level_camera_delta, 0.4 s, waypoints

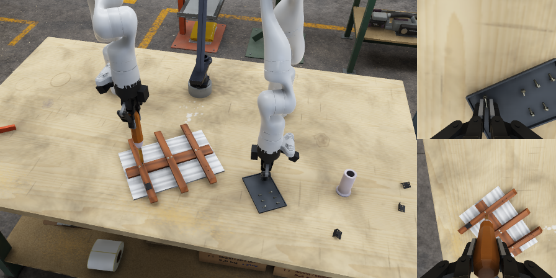R -221 769 848, 1 100 -1, 26 1 97, 30. L 190 986 811, 0 100 0, -12 0 -99, 6. Camera 1014, 0 71 70, 100 0 0

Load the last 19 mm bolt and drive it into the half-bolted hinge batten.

R500503500500500500470 L500502500500500500502
